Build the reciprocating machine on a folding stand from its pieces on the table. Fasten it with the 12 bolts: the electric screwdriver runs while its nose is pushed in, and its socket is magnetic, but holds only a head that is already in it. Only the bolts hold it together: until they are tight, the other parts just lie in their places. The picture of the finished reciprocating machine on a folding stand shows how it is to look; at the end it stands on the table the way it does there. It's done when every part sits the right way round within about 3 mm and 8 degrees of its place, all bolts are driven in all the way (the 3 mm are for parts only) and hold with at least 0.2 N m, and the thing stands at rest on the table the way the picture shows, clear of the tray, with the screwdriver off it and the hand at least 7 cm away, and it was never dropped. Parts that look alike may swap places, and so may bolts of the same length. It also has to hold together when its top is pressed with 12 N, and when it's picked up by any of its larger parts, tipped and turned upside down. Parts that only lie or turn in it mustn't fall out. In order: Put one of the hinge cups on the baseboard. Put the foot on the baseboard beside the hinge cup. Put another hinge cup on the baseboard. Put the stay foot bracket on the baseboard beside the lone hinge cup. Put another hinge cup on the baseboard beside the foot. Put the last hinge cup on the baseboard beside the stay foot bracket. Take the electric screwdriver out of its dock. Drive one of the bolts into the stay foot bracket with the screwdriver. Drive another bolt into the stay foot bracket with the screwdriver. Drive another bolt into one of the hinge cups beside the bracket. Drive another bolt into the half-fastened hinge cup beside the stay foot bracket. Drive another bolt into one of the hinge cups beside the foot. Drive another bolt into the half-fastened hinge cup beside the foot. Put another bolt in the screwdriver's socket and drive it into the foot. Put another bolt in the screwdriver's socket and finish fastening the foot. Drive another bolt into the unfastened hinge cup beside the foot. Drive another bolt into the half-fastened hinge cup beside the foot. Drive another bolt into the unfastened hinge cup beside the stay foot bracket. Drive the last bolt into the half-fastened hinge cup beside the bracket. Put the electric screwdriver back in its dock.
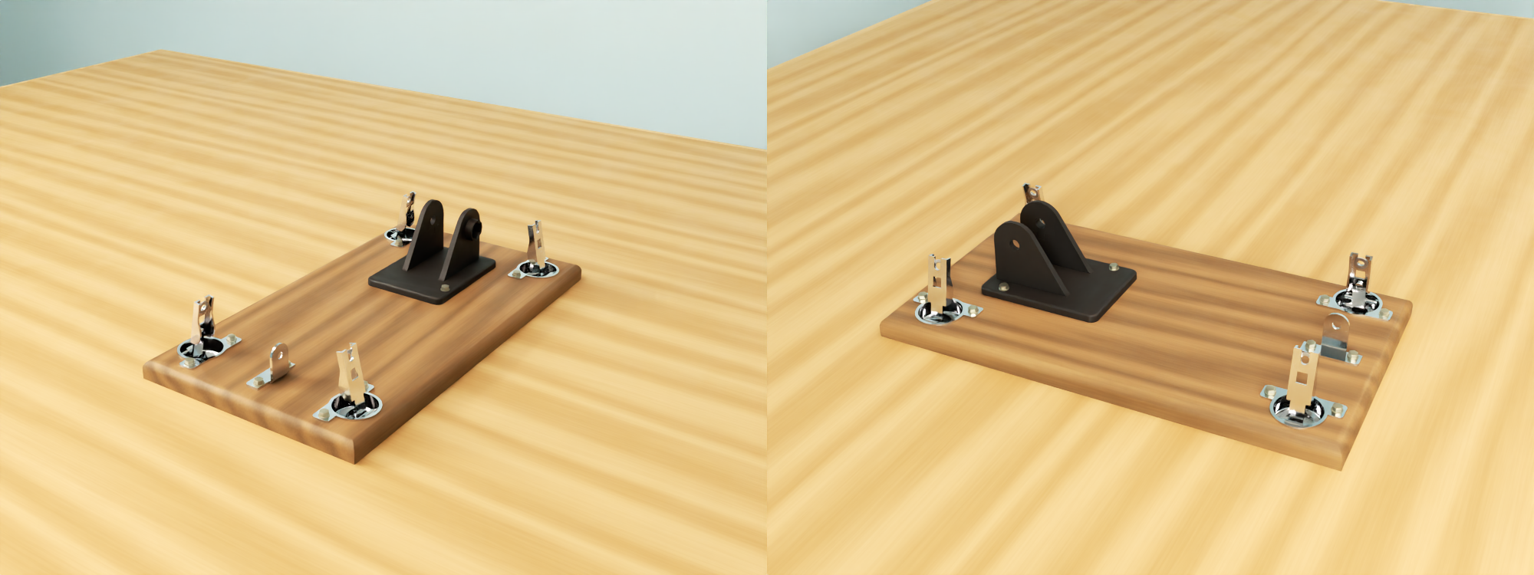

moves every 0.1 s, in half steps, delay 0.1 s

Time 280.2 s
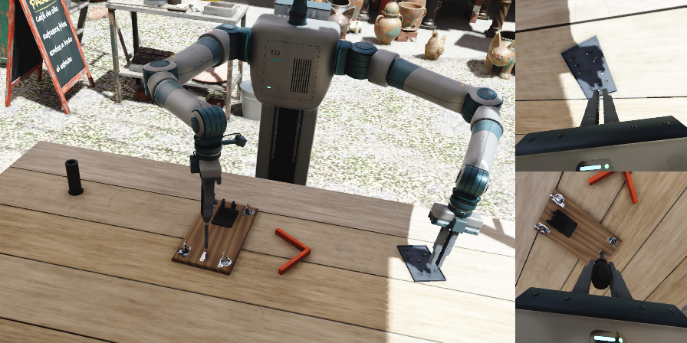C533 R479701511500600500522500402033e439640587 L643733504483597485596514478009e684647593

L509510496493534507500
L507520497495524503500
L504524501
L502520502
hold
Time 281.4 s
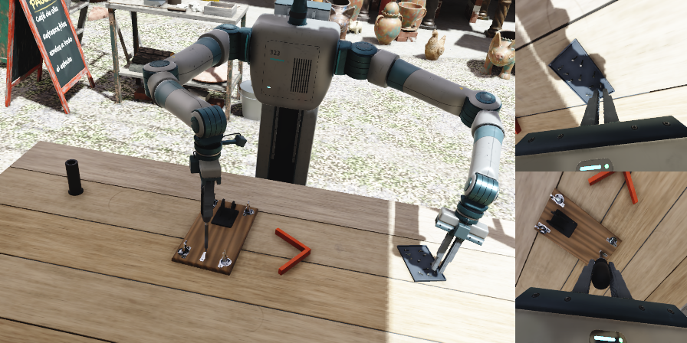C533 R479701511500600500522500402033e439640587 L645737504478596485591515462009e684650593

hold
hold
hold
hold
hold
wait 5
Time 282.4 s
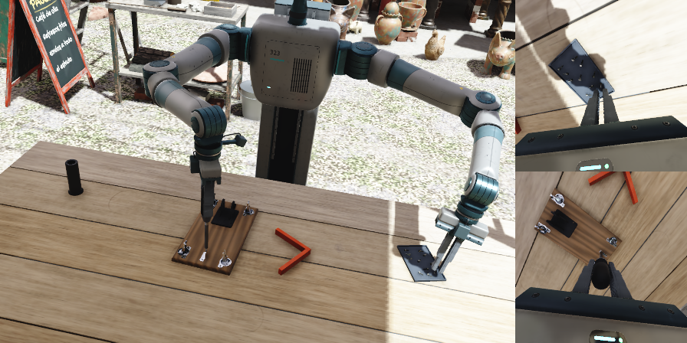C533 R479701511500600500522500402033e439640587 L645737504478596485591515462009e684650593

hold
hold
hold
hold
hold
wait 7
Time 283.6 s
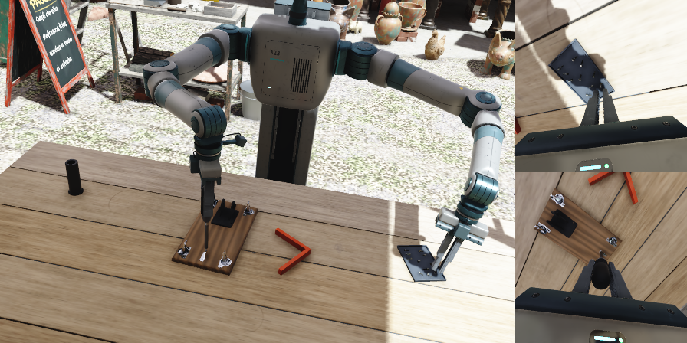C533 R479701511500600500522500402033e439640587 L645737504478596485591515462009e684650593

hold
hold
hold
hold
hold
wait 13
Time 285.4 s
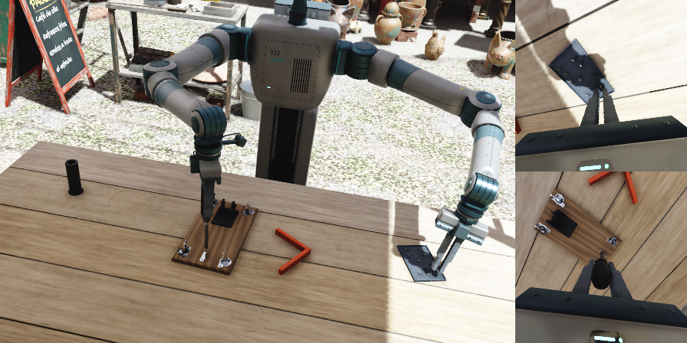C533 R479701511500600500522500402033e439640587 L645737504478596485591515462009e684650593

hold
hold
hold
hold
hold
hold
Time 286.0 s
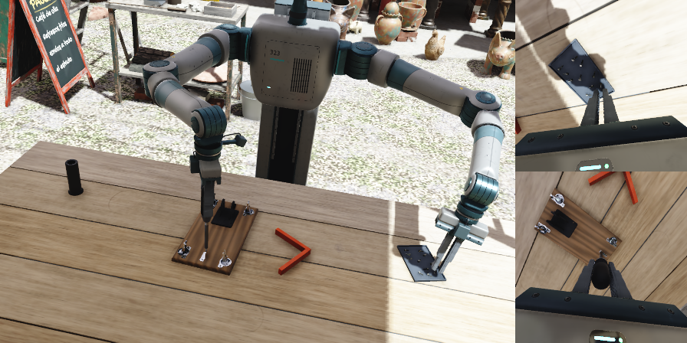C533 R479701511500600500522500402033e439640587 L645737504478596485591515462009e684650593

hold
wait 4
L498500502500506502500
R499500504 L496504501500516502500
R499504504 L496512501498524502500
R497508504 L496516501498520500500
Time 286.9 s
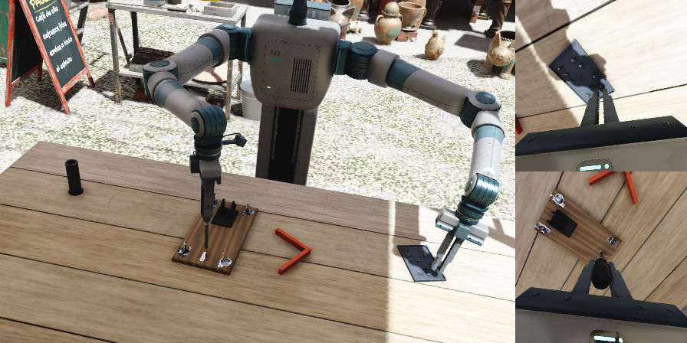C533 R479701511500600500522500402033e439640587 L645738504476596487589516458009e683651592

R497510504 L498516502
R499508504 L497514504e490504488
R499506504 L497510504
R499504504
R499504504
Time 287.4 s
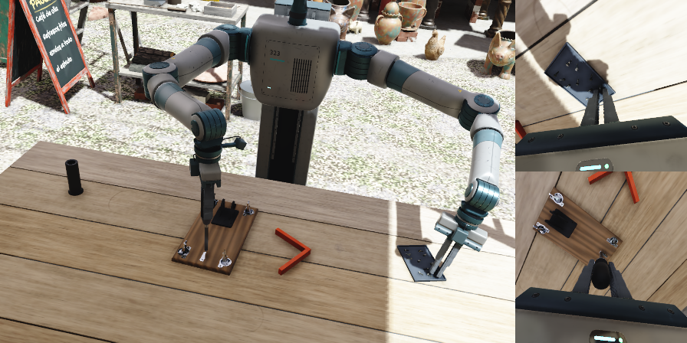C533 R479703512500600500522500402033e439641587 L644741504476596488586516452009e682651591

hold
hold
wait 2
R500502502
hold
hold
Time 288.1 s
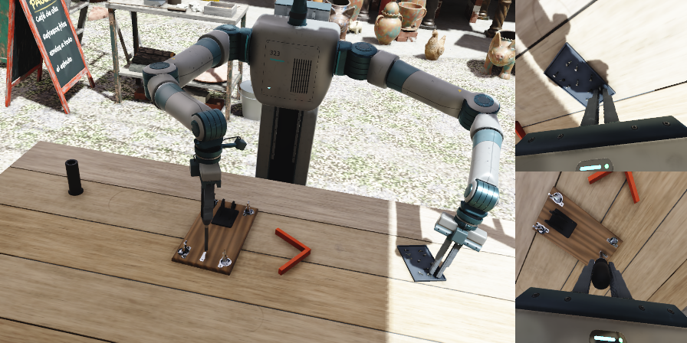C533 R479703512500600500522500402033e439641587 L644741504476596487586515451009e682651591

R497500504
R495496503
hold
R496498501
R498498500
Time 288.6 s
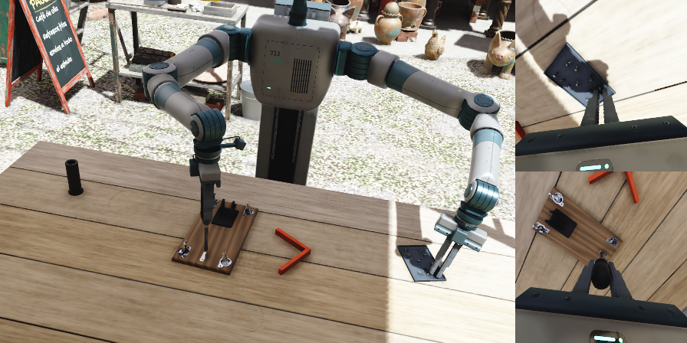C533 R479703512501600500522500402033e439642587 L644741504476596488586515452009e682651591

R500498500
R504496501
R504496503
R503496505
R498496508
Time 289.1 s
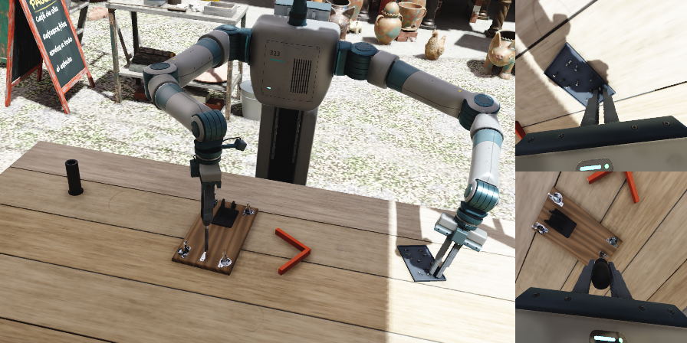C533 R479703511500600500522500402033e440642587 L644741504476596488586515452009e682651591

hold
R493496505
hold
R496498499
hold
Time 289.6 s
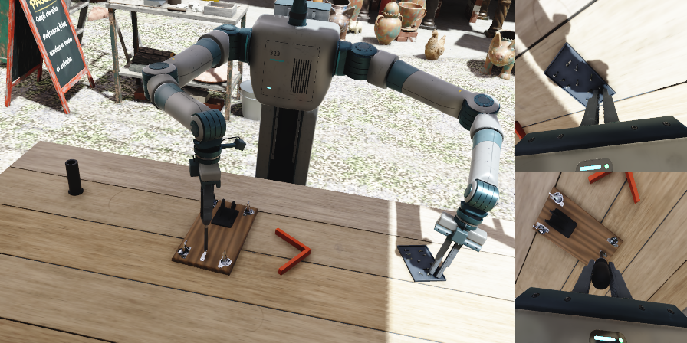C533 R479703512500600500522500402033e439642587 L644741504476596488586515452009e682651591

R500498498
R502498500
R501498504
R499500506
hold
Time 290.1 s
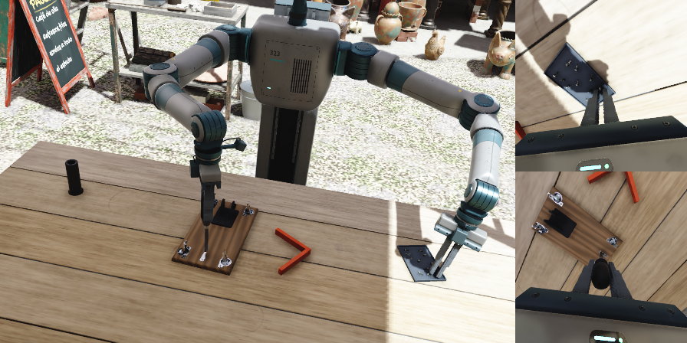C533 R479704511500600500522500402033e439642587 L644741504476596488586515452009e682651591

hold
hold
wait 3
L498498502500500500503
R497498504 L498498502500500500503
R497500504 L500498502500500500496
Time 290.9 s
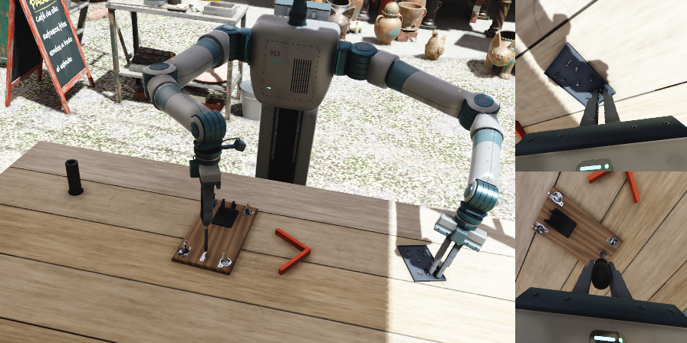C533 R479704512500600500522500402033e439642587 L644741504476596488586515452012e682651591

R498504502 L502500500498500498500
L502502500497500495500
R500502500 L502502500491500484500
R502500502 L502502500485500475500
R503500505 L502502500487500475500
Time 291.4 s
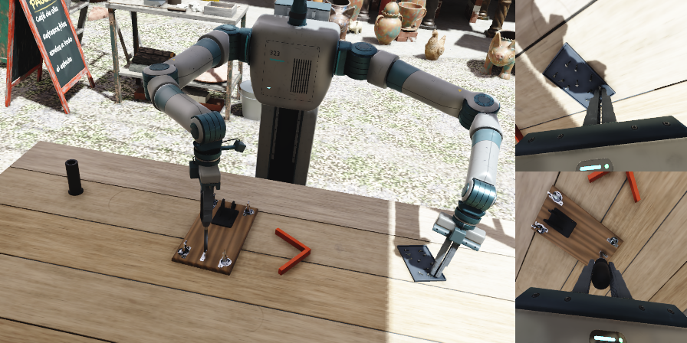C533 R479705512500600500522500402033e439642587 L644742503482597484587508451004e683650592

R501500506 L502500502491500484495
L502500502495500493500
R497500504
hold
R498500502
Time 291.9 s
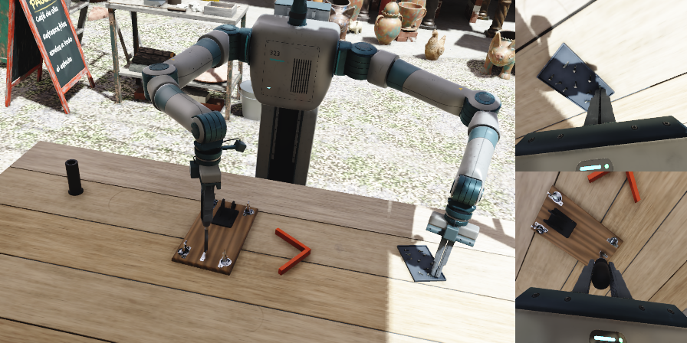C533 R479705512500600500522500402033e439642587 L645742503489597480587500451002e683650592

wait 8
R500498502
R500496502
R498496502
hold
R496498501
R496500499
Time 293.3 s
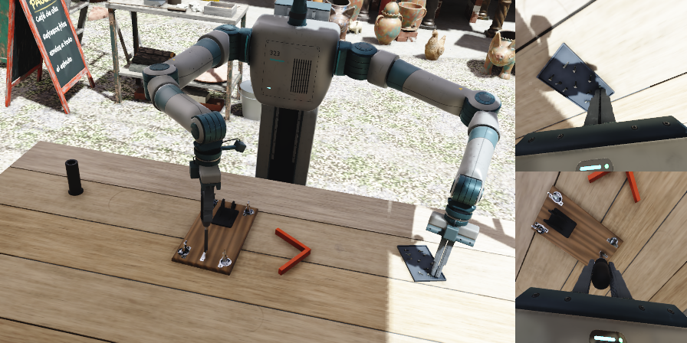C533 R479705512500600500522500402033e439642587 L645742503489597480587500451002e683650592

R500500500
hold
R503498505
hold
R499498506
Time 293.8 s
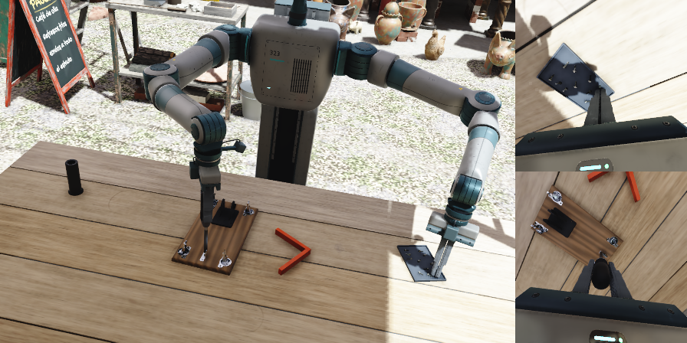C533 R479705511500600500522500402033e439642587 L645742503489597480587500451002e683650592

R495498505
R497498504
hold
hold
hold
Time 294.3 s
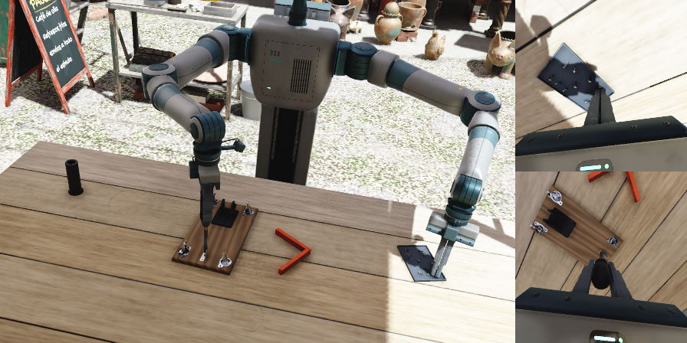C533 R479705511500600500522500402033e439642587 L645742503489597480587500451002e683650592

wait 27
R500500502 L500496502
R500502502 L500490502
R500506502 L493476505502498500500
R500508502 L482458507503494505500
R500510502 L460444515509488508500
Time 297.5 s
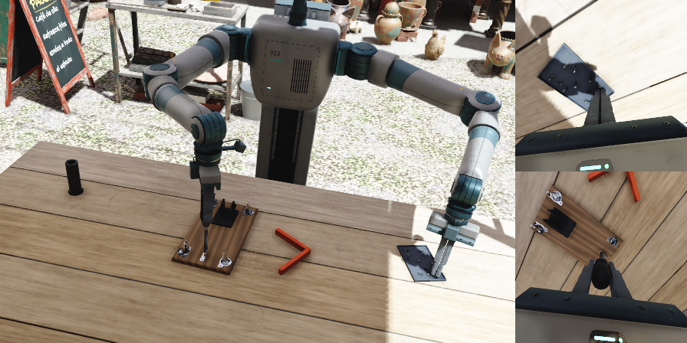C533 R479705511500600500522500402033e439642587 L644740504489597481587500451002e684649592

L437438522514480513500
R499508504 L411440529519472518500e482480478
Re507510497 L393452534522466521500
R499508504 L380466540526464521500
L374478543528464522500
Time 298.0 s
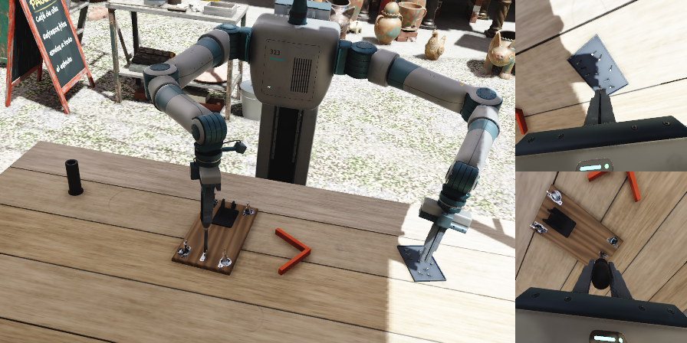C533 R479705511499600500522500402033e440643587 L630730508481598488593514467002e681644589

L371486544528464522500
R499508504 L370488542529464520500
R499508504 L372488542531464518500
L372488542531464518500
R499508504 L374488543533464517500e455510459
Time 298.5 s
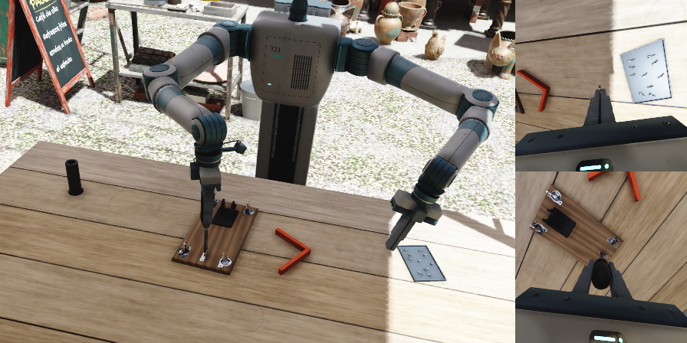C533 R479706511499600500522500402033e440643587 L606727516470595501595530495002e674646583

Re507508497 L374490543533464517500
R500508502 L372488540534464515500e448508455
R500508502e507502497 L372486540534466513500
L372488542537466511500
R499508504 L372484542537468511500
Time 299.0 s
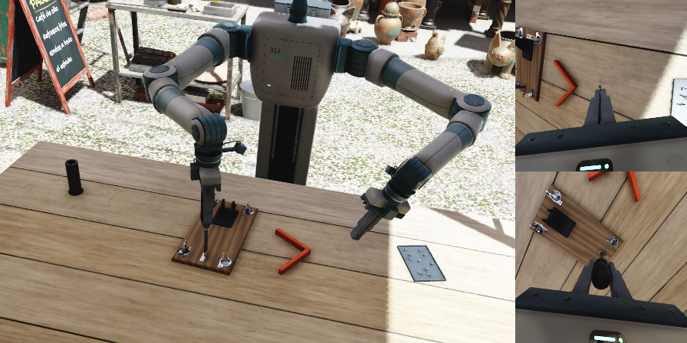C533 R479706511499600500522500402033e440644587 L581726524459590513589537526002e665647575

L372486542539468510500
L372486542539468510500
L372486542539468508500
L372486542540468506500e432520460
Re507510497 L375486543540470506500
